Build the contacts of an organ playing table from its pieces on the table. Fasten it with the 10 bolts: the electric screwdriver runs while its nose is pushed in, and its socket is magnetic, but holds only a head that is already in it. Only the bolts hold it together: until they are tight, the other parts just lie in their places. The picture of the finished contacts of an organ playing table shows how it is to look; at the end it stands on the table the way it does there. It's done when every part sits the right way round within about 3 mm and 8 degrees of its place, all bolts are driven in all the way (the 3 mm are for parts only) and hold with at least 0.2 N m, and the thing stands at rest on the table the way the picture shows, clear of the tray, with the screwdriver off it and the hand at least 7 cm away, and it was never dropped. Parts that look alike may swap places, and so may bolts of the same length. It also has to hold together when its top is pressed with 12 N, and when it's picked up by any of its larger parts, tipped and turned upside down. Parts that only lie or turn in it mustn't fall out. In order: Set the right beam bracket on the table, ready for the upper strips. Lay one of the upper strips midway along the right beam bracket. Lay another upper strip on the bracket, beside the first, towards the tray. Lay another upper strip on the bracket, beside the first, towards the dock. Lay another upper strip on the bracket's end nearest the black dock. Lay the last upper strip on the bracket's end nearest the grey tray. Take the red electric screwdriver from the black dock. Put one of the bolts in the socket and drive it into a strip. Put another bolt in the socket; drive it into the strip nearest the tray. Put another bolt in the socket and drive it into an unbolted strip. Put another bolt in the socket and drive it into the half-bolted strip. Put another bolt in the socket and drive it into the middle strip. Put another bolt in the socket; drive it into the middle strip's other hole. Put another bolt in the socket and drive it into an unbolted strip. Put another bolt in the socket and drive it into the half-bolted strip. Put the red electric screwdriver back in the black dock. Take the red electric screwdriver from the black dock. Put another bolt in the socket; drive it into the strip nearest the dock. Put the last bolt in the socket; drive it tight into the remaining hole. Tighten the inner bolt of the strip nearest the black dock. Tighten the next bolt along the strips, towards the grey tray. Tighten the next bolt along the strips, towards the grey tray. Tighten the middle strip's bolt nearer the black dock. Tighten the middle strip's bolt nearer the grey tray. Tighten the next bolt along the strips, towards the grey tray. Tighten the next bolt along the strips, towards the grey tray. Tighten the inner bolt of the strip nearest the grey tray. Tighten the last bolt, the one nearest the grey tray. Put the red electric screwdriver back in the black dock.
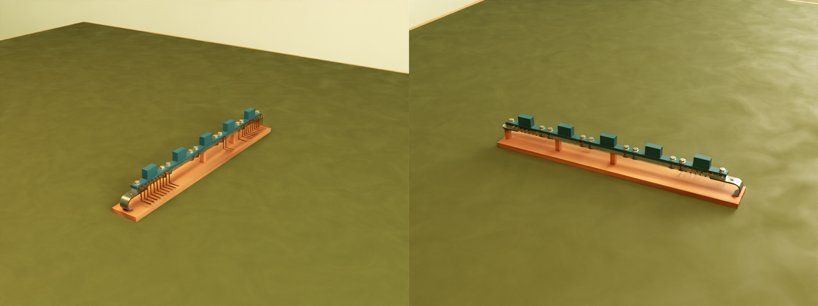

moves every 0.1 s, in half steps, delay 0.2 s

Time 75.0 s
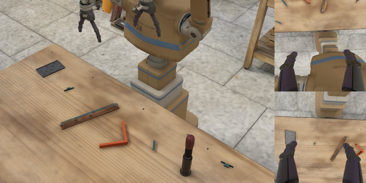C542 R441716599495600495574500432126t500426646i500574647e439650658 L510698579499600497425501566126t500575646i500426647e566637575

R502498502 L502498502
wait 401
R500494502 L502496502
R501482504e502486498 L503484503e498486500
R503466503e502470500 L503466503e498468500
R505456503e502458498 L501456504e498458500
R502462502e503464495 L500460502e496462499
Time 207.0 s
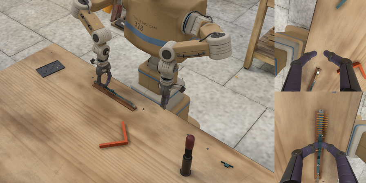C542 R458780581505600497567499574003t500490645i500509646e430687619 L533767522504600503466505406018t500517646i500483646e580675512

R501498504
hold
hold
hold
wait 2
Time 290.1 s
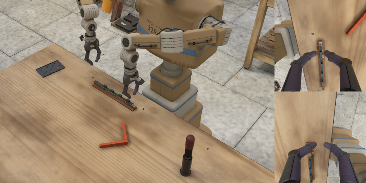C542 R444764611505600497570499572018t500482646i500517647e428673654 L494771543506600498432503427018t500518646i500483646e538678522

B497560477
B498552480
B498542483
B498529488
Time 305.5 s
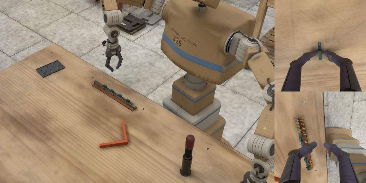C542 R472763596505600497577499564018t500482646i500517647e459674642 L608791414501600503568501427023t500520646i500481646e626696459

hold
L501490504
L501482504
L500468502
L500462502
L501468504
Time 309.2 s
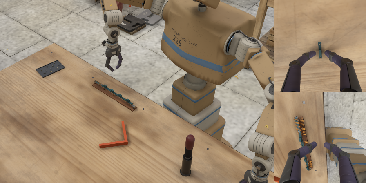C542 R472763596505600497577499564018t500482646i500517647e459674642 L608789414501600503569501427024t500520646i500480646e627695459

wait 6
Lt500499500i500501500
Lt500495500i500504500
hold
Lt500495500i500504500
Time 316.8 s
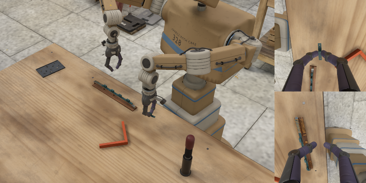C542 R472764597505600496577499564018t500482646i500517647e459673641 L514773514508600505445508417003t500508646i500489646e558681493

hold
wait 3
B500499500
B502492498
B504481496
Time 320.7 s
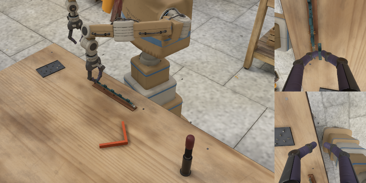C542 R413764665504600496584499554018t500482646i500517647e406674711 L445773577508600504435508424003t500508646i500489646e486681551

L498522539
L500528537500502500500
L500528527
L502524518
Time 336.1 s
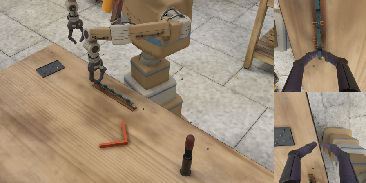C542 R413764665504600496584499554018t500482646i500517647e406674711 L446784587506600503434507425004t500509646i500489646e483688557

Lt500508500i500494500
Li500495500
Lt500504500i500498500
hold
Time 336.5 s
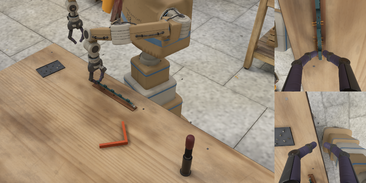C542 R413764665504600496584499554018t500482646i500517647e406674711 L445784587506600503434507425015t500515646i500484646e483688557

hold
L504496499
L504486499
L504474499
L502456498
L503440495
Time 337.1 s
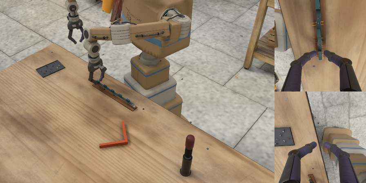C542 R413764665504600496584499554018t500482646i500517647e406674711 L446783587506600503434507425018t500518646i500483646e483688557

L504426483
L504422469e520438488
L505420454
L504416444
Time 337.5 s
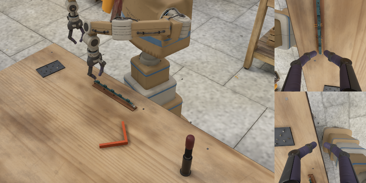C542 R413764665504600496584499554018t500482646i500517647e406674711 L446772585506600503434506425018t500518646i500483646e485680555

L507414439e532442485
L509412435e535434493
L509412435
L507414437t500503500i500497500
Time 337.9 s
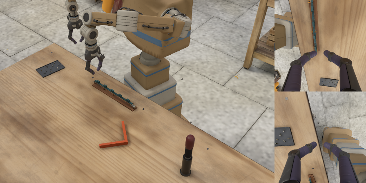C542 R413764664504600496584499554018t500482646i500517647e406674710 L446755574506600503434506425018t500518646i500483646e491667551

L506418440500498500500t500515500i500485500e525456513
L506420440500496502500t500526500i500474500
L506430443501484506500t500534500i500465500e527464502
L507448447504466511500t500538500i500462500
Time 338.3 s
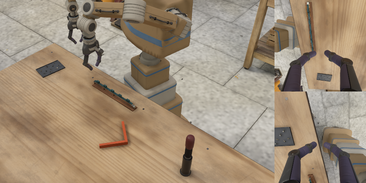C542 R413764664504600496584499554018t500482646i500517647e406674711 L447737561506600504434507425027t500522646i500479646e499655550

L508468449510444516500t500525499i500472499
L510484451517426521500t500513499
L511490457523420522500
L510492459527420521500
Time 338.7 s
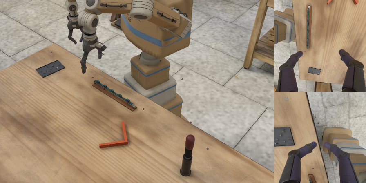C542 R413764665504600496584499554018t500482646i500517647e406673711 L447726550497600508453505412111t500565647i500437647e507651544

L508492460530422518500
L508492460534424517500e569542438
L508492460540426516500
L508492461542428516500
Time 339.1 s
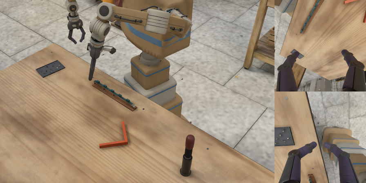C542 R414764664504600496584499554018t500482646i500517647e406674711 L447724543475595517506520402120t500569646i500432646e522658527

L508494461548430512500
L506494460552432512500
L506494460555434511500
L506494460559436510500
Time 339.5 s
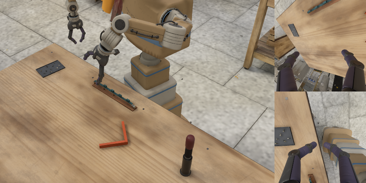C542 R414763664504600496584499554018t500482646i500517647e406674711 L447723535453585526549549428120t500569646i500432646e536668516

L508494460563442509500
L506494462565446509500
L506494462569448506500
L506494462573452505500
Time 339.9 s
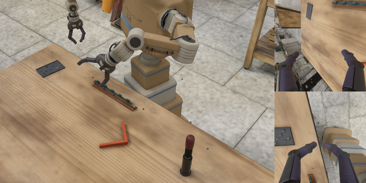C542 R414763664504600496584499554018t500482646i500517647e406674711 L447721526434568533567573483120t500569646i500432646e549680511

L506494462573458505500
L504494460575460505500
L504494460578464504500
L504494460582468503500
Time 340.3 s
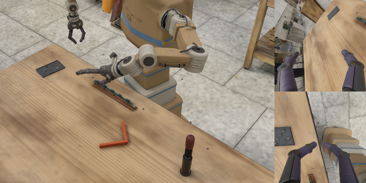C542 R414763664504600496584499554018t500482646i500517647e406674711 L447719518420547537560567544120t500569646i500432646e558690510

L504494462582474503500e513530501
L505494466578478502500
L505496474562486501500
L503496485543492501500
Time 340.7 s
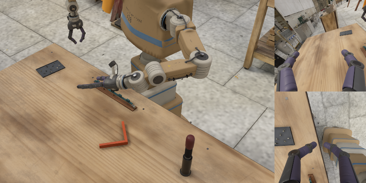C542 R414764664504600496584499554018t500482646i500517647e407674711 L447717508411524538544529585120t500569646i500432646e563697510

L501496494523496503500
L500496500509498502500
hold
hold
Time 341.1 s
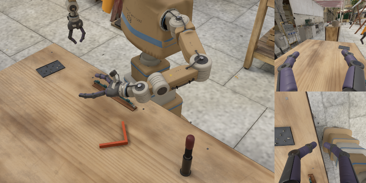C542 R414763664504600496584499554018t500482646i500517647e407674711 L447716503408512537537499593120t500569646i500432646e564701511

hold
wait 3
B500501501
B499507510
B497517527
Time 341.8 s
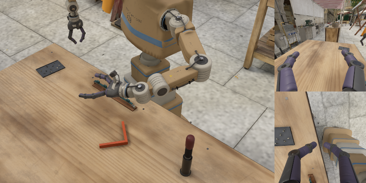C542 R414763664504600496584499554018t500482646i500517647e407674711 L447716503408511537537498593120t500569646i500432646e564701511

B495528545
B494537557
B493540561
L500498502 B493538559
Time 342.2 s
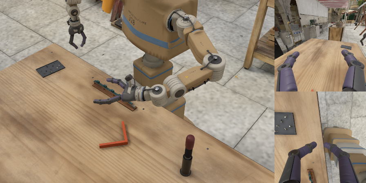C542 R418764648505600496578499562018t500482646i500517647e407674697 L467716491405511528528499596120t500569646i500432646e579701509

B494531549
B497521532
B499511517
B501511517
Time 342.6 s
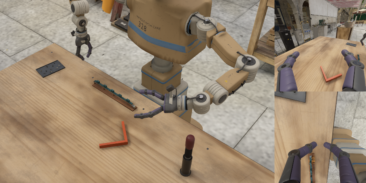C542 R430763622505600498568499573018t500482646i500517647e410674668 L502716474401511513513498599120t500569646i500432646e610701510

B502520530
B503530546
B503538558
B503541562
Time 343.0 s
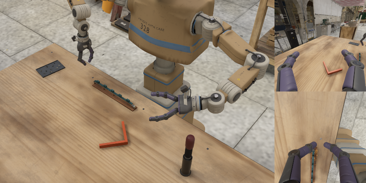C542 R434764610506600497563499578018t500482646i500517647e413674655 L516716468401511506506499600120t500569646i500432646e623701510

B503537556
B503530546
B502518528
hold
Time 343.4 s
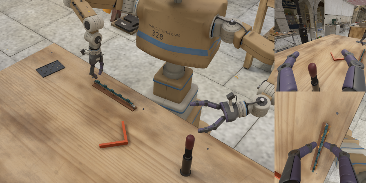C542 R451763581505600499549499587018t500482646i500517647e421674622 L556716454401511489489498599120t500569646i500432646e653701515

hold
hold
hold
hold
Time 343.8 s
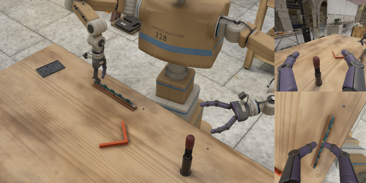C542 R454764576506600499546499589018t500482646i500517647e425674613 L563716454402511486486499599120t500569646i500432646e661701518

hold
hold
hold
hold
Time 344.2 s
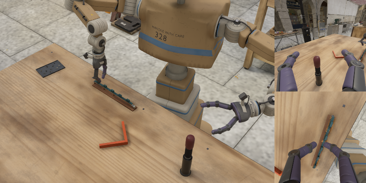C542 R454763576505600499546499589018t500482646i500517647e425674613 L563716453402511486486498599120t500569646i500432646e661701518

hold
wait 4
L499504504
L499514504
L499534504
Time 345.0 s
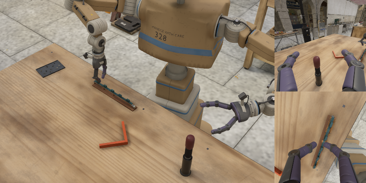C542 R454763576506600499546499589018t500482646i500517647e425674613 L563716453402511486486498599120t500569646i500432646e661701518

L499556504
L499568504
L499574504
L501556504
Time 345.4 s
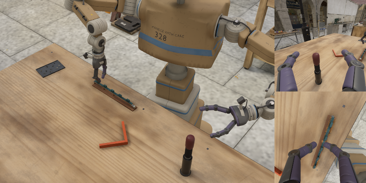C542 R454763576506600499546499589018t500482646i500517647e425674613 L563723453402511486486498599120t500569646i500432646e660704517

L498538502
L498516502
L499504504
hold
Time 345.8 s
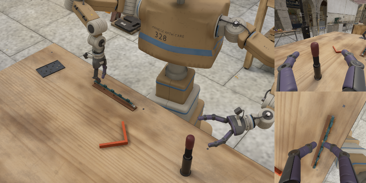C542 R454763576506600499546499589018t500482646i500517647e425674613 L563736454402511486486498599120t500569646i500432646e658709517

hold
L500496502
hold
hold
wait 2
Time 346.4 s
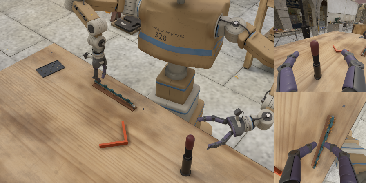C542 R454763576506600499546499589018t500482646i500517647e425674613 L563737454402511486486498599120t500569646i500432646e658710517

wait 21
L498498502t500495500i500505500
L492500502t500491502i500513503
L482506500t500479502i500531503
L463516498t500468501i500547498
L448524495t500476499i500536497
L443524494t500517498i500476498
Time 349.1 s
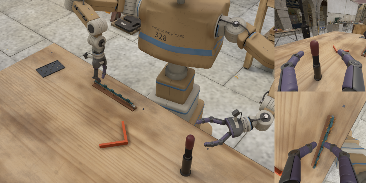C542 R454763576506600499546499589018t500482646i500517647e425674613 L560738453402511486486498599084t500553648i500452649e657710516

L448520495
L454512497
L465504497t500507498i500486497
L475500499
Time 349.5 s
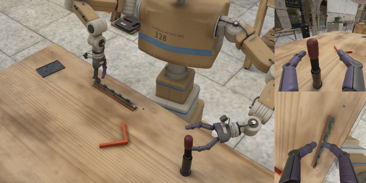C542 R454764576506600499546499589018t500482646i500517647e425674613 L549744451402511486486498599099t500560647i500445649e649715512

L484498499
L492498502
hold
hold
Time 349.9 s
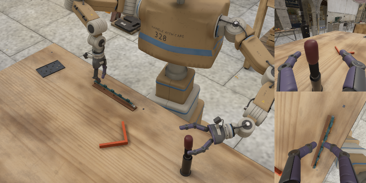C542 R454764576506600499546499589018t500482646i500517647e425674613 L544744451402511486486498599110t500563646i500437647e644716510

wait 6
Lt500494503i500504502
Lt500472508i500520506
Lt500445507i500536509
Lt500425494i500547506
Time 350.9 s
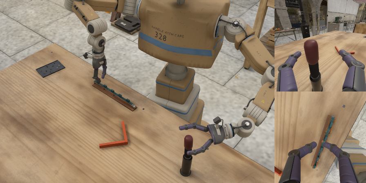C542 R454764576506600499546499589018t500482646i500517647e425674613 L544744451402511486486498599105t500560648i500439648e644716510

Lt500426478i500534504
Lt500451478
Lt500459476i500526499
Lt500461476i500536499
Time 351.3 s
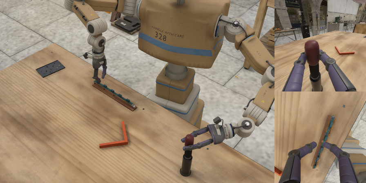C542 R454763576506600499546499589018t500482646i500517647e425674613 L544744451402511486486498599024t500497652i500456657e644716510

Lt500460474i500541499
Lt500459471i500549498
Lt500458469i500554498
Lt500456466i500561495
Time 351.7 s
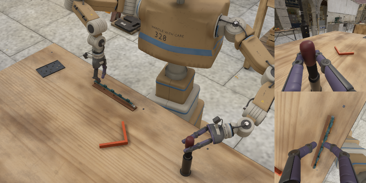C542 R454764576506600499546499589018t500482646i500517647e425674613 L544744451401511486486497599027t500490649i500447655e644716510

L503494497i500564494
L504490499t500455464i500568492
L504482499i500573489
L504466499t500454462i500572489
L502448500i500574488
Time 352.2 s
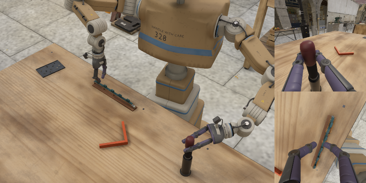C542 R454764576506600499546499589018t500482646i500517647e425674613 L544744451402511486486497599026t500490649i500448655e644716510

L500434502t500452460i500572488
L500426502i500573486
L501420504498500500500t500451458i500572487
L501418504t500451459i500573485
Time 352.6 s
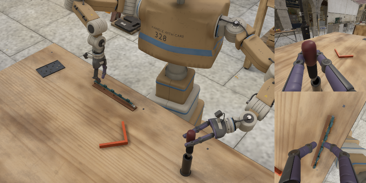C542 R454763576506600499546499589018t500482646i500517647e425674613 L544734451402511486486498599024t500492650i500451656e647712510

L499420504t500450457
L500428502i500573484
L498446502t500449456
L498464502i500574483
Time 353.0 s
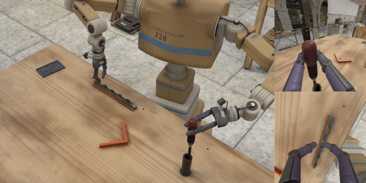C542 R454763576506600499546499589018t500482646i500517647e425674613 L544718451402511486485498599023t500492650i500453656e649706510

Lt500449455i500574482
hold
Lt500448454
L501496504t500448455i500572481
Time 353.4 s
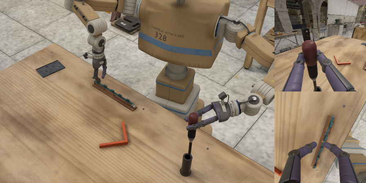C542 R454764576506600499546499589018t500482646i500517647e425674613 L544713451402511486486498599021t500492650i500455656e649704510

Lt500447454i500572481
Lt500448455
Lt500447454
Lt500447455
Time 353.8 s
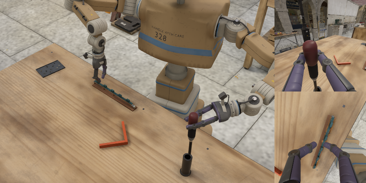C542 R454763576506600499546499589018t500482646i500517647e425674613 L544713451402511486486498599019t500494651i500458656e649704510

Lt500447454i500570481
Lt500447455
Lt500447454
Lt500447455
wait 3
Lt500448456i500569482
Lt500447455
Lt500448456
Lt500447455
Lt500448457
Lt500447456
Lt500448457
Lt500447456
Lt500448457
Lt500447456
Lt500448457
hold
Lt500448458
Lt500448457
Lt500448458
Lt500448457i500568483
Lt500448458
Lt500448457
Lt500448458
Lt500448457
Lt500449458
Lt500448457
Lt500449459
Lt500448458
Lt500449459
Lt500448458
Lt500449459
L496496509t500448458
L488496521500504498500t500449459
L476496542500508498500t500448458
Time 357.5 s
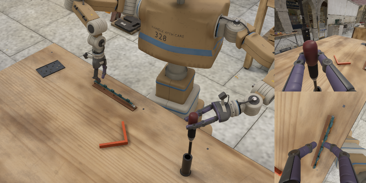C542 R454764576506600499546499589018t500482646i500517647e425674613 L544713451402511486486498599020t500494651i500458656e649704510

L463494565499510496500t500449459e498494498
L454494579499512496500t500449458i500569482
L449494587499514496500t500449459
L445498589500516498500
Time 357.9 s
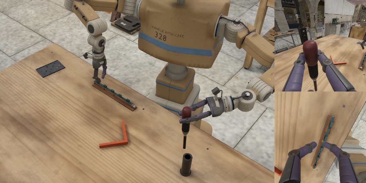C542 R454763576506600499546499589018t500482646i500517647e425674613 L538713460401512491491498600020t500494651i500458656e649703510

L446496591500516498500
L447496589500516498500e477500489
L449494587498516498500t500450460
L451494586498516500500t500449459
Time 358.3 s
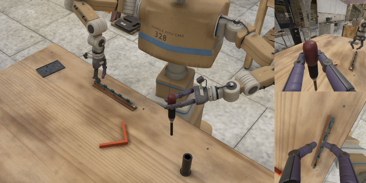C542 R454764576506600499546499589018t500482646i500517647e425674613 L527713479401514502502498600020t500494651i500458656e647704509

L450494590500516500500t500450460
L448496593500516500500t500449459
L448496591500516502500t500450460e454506483
L450496590500516502500t500449459
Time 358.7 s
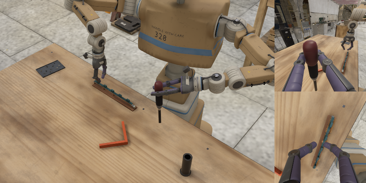C542 R454764576506600499546499589018t500482646i500517647e425674613 L516713498402515513513499599020t500494651i500458656e642705506

L450496592500516502500t500450460
L450498590501516504500t500449459
L452500584501514504500t500450460
L460498570499512504500t500449459
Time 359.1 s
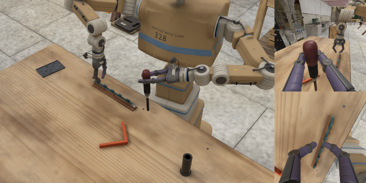C542 R454763576506600499546499589018t500482646i500517647e425674613 L505713517404513524524498597020t500494651i500458656e632707503

L472496551498508502500t500450460e460502496
L488496529500504502500t500449459
L497496513t500450460
Lt500449459
